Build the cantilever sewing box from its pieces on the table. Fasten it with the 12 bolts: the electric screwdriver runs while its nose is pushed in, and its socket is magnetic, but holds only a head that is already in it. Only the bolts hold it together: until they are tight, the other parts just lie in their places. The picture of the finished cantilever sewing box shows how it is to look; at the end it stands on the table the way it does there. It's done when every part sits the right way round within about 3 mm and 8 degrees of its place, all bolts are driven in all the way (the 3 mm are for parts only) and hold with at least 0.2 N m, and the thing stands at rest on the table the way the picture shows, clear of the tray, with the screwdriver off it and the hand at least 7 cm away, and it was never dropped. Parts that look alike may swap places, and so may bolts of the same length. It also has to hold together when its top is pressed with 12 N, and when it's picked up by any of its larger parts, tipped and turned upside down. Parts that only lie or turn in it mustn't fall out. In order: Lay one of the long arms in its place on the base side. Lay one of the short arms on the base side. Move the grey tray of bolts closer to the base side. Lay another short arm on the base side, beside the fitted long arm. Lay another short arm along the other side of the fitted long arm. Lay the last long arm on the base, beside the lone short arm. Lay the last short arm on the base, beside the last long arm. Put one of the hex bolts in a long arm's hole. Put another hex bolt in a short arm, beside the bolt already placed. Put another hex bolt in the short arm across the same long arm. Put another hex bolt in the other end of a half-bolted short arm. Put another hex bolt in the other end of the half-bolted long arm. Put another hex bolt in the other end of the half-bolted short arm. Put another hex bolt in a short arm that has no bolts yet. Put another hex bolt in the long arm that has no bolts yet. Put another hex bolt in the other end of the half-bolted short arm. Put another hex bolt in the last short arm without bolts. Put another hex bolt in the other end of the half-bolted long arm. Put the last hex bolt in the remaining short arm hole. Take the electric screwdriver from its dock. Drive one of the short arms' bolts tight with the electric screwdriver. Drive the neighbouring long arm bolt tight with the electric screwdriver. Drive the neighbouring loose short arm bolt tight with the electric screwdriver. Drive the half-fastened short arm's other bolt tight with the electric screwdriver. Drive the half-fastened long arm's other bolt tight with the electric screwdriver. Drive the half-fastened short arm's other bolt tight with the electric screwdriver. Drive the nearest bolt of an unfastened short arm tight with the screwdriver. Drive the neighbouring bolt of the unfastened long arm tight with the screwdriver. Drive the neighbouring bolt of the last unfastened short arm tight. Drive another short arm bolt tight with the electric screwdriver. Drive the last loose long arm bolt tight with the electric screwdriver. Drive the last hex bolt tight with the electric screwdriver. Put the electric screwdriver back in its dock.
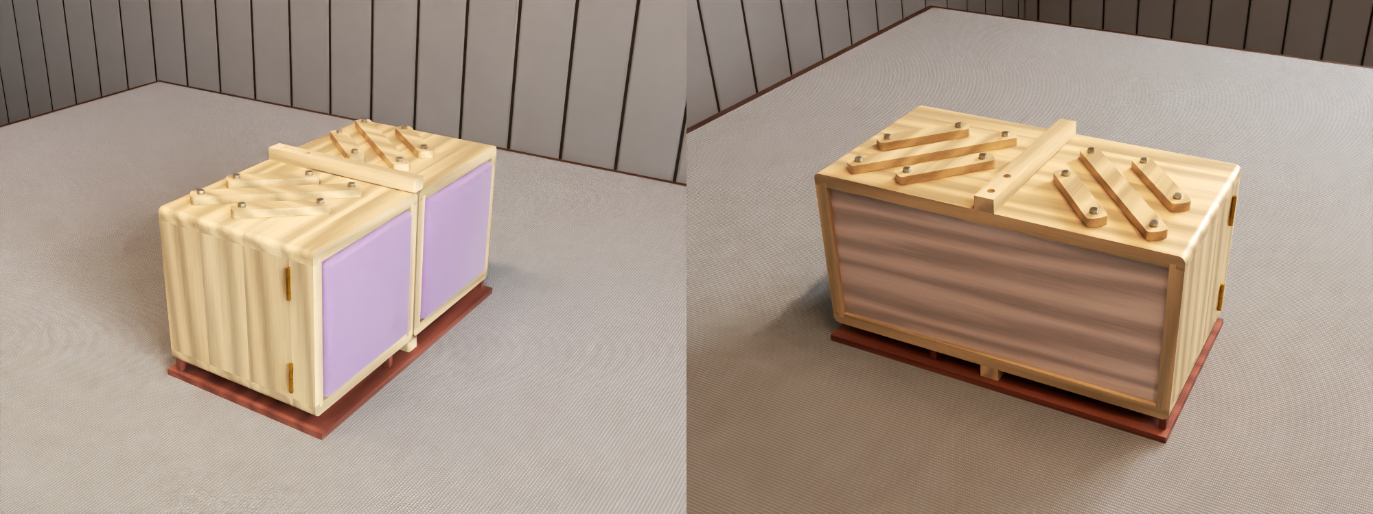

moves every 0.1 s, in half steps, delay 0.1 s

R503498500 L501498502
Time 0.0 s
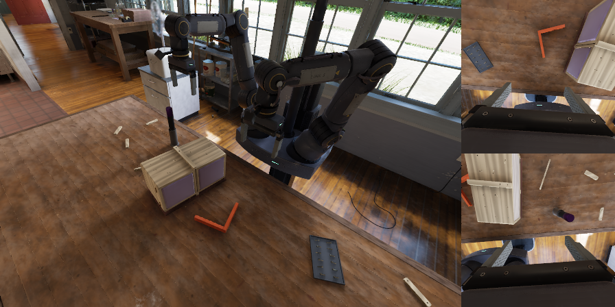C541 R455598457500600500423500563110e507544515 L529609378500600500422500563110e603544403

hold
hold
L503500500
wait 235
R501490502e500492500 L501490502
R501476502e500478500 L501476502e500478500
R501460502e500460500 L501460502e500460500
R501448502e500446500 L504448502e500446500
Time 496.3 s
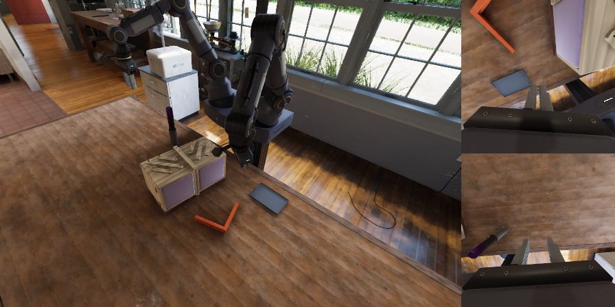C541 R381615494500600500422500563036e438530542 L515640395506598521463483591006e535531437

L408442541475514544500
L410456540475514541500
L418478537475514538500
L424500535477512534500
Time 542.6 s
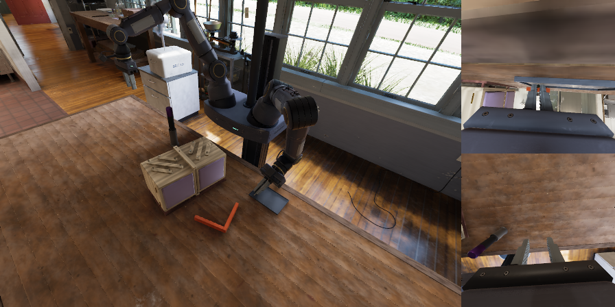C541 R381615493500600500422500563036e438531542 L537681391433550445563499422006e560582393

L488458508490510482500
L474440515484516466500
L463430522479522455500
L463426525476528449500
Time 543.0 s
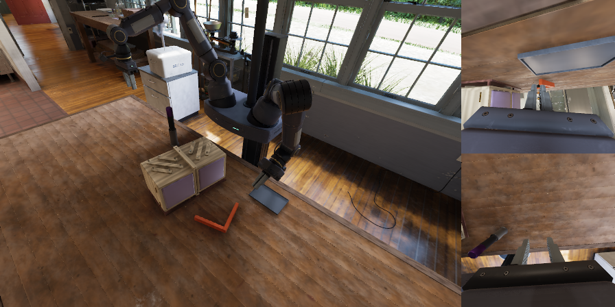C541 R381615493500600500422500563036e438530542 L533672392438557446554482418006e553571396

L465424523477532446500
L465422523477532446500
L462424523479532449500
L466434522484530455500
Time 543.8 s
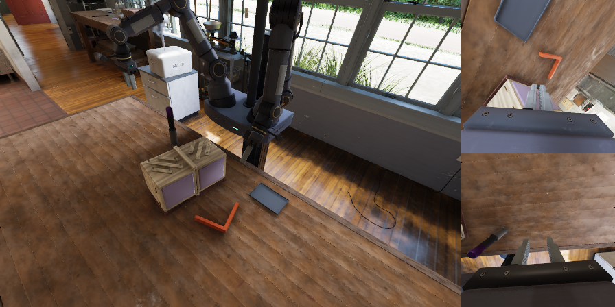C541 R381615493500600500422500563036e438530542 L519644401461578451491443418006e545524447

L467456526493532461500
L458452531493538458500
L451454535493542453500e512492572
L447460536495544451500e521496530
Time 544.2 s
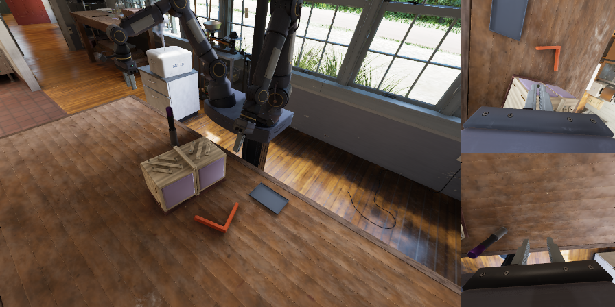C541 R381615494500600500422500563036e438530542 L511635407473585455457447427006e548519467

L444470536496544450500
L440484537497544452500
L434500543502546453500e449508473
L428512548504548454500e434514465
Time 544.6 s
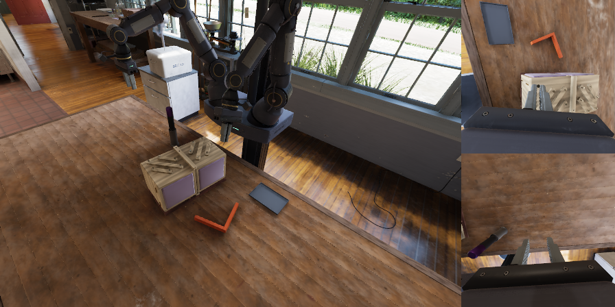C541 R381615493500600500422500563036e438530542 L496631416492591459417471452006e545520469

L435518544508544458500
L445520540508538464500e434522467
L463520530507528475500
L481524514505516488500
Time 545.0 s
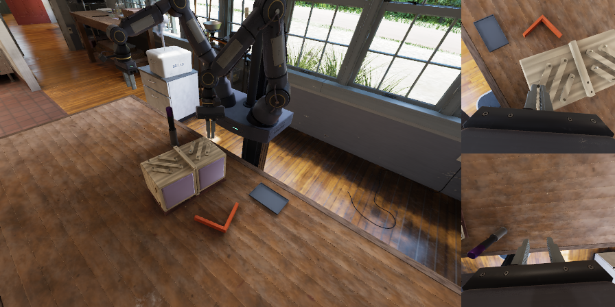C541 R381615494500600500422500563036e438530542 L484635424507593464403498476006e532524463

L494520505502506496500
hold
hold
hold
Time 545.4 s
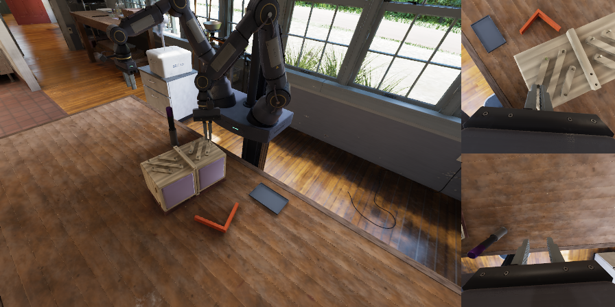C541 R381615494500600500422500563036e438530542 L483637425508593464402500479006e529525462

hold
hold
hold
hold
hold
L503500500
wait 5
L503500500502500499500
L503502500503500495500
L504504499502500490500
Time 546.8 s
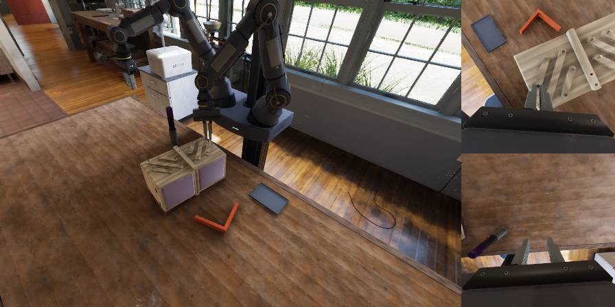C541 R381615494500600500422500563036e438530542 L483637425508593465402501479006e528525462

L504506499502500487500e482510486
L503506500502500490500
L503506500500500494500e491508484
L503506500
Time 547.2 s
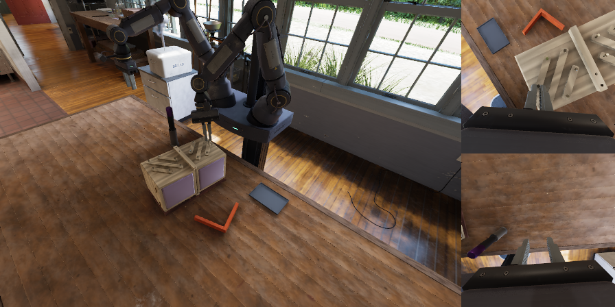C541 R381615494500600500422500563036e438530542 L483639424515593466403508479006e525527459

hold
hold
hold
hold
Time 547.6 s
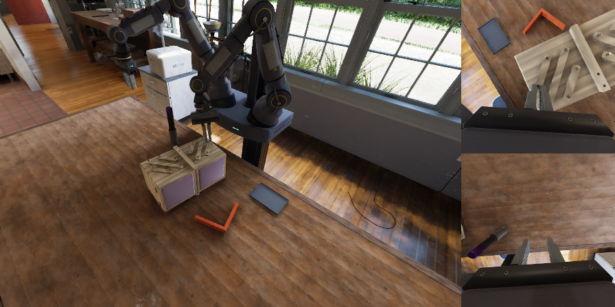C541 R381615494500600500422500563036e438531542 L483640424516593466403509479006e525527459

hold
hold
L503500500
L503502500
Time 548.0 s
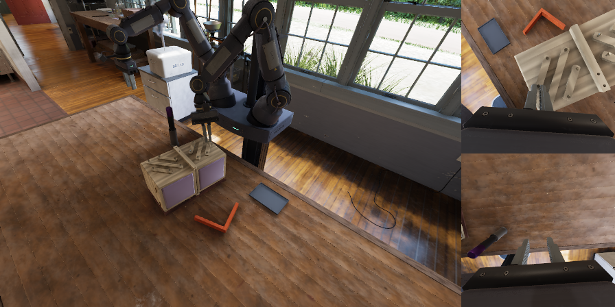C541 R381615494500600500422500563036e438531542 L483640424516593466403509479006e525527459

L503504500
L503504500
L503504500
L503504500
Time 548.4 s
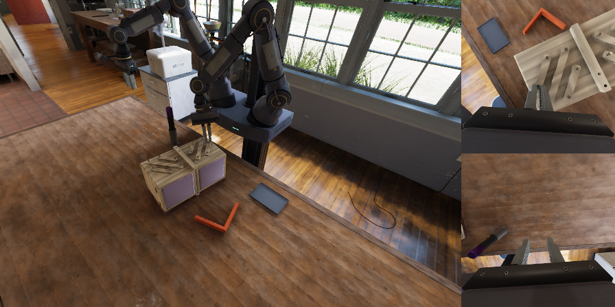C541 R381615494500600500422500563036e438531542 L483640424516593466403509479006e524528459

L503504500
hold
hold
hold
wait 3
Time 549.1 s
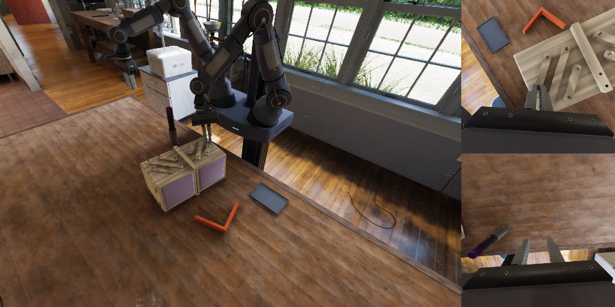C541 R381615494500600500422500563036e438531542 L483641424516593466403509479006e524528459

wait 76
L503502500500500500514
hold
hold
hold
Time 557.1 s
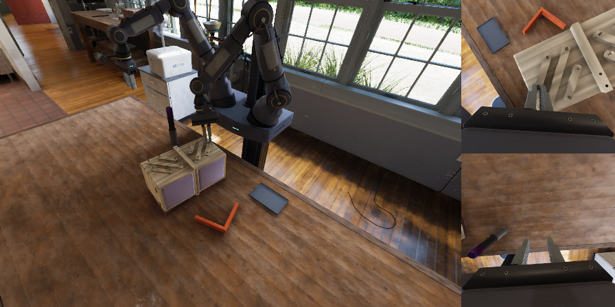C541 R381615494500600500422500563036e438531542 L483641424516593465403509479006e524528459

hold
hold
L501494502
L503482500501502502500
